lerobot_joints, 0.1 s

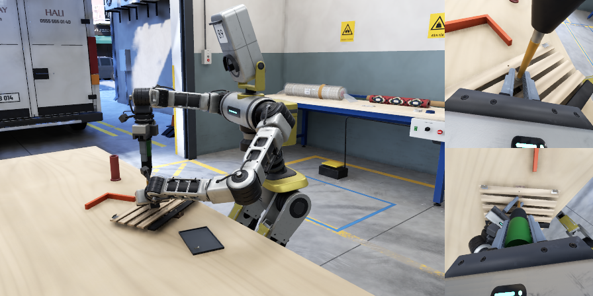R joints 97 11 -86 83 97 -96 102, 449 6 966, 0 0 -100, -50 -87 0, 37. L joints 51 37 -71 89 109 -46 116, 449 10 795, 0 -84 -55, -100 0 0, 18. Torso joints 350. Base. Camera 666 1272 1306, -36 -90 -24, -93 37 -1
{"right_j1.pos": 97.1, "right_j2.pos": 11.4, "right_j3.pos": -86.1, "right_j4.pos": 83.1, "right_j5.pos": 96.7, "right_j6.pos": -96.1, "right_j7.pos": 102.2, "right_grip.pos": 34, "left_j1.pos": 51.3, "left_j2.pos": 37.2, "left_j3.pos": -71.3, "left_j4.pos": 89.3, "left_j5.pos": 109.3, "left_j6.pos": -46.4, "left_j7.pos": 115.8, "left_grip.pos": 16, "t1.pos": 349.8, "forward.pos": 0.0, "left.pos": 0.0, "turn_left.pos": 0.0}

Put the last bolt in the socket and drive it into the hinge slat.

{"right_j1.pos": 98.6, "right_j2.pos": 11.1, "right_j3.pos": -84.9, "right_j4.pos": 82.2, "right_j5.pos": 97.9, "right_j6.pos": -97.8, "right_j7.pos": 102.0, "right_grip.pos": 0, "left_j1.pos": 51.6, "left_j2.pos": 39.4, "left_j3.pos": -70.6, "left_j4.pos": 90.7, "left_j5.pos": 109.9, "left_j6.pos": -47.9, "left_j7.pos": 115.6, "left_grip.pos": 16, "t1.pos": 350.1, "forward.pos": 0.0, "left.pos": 0.0, "turn_left.pos": 0.0}
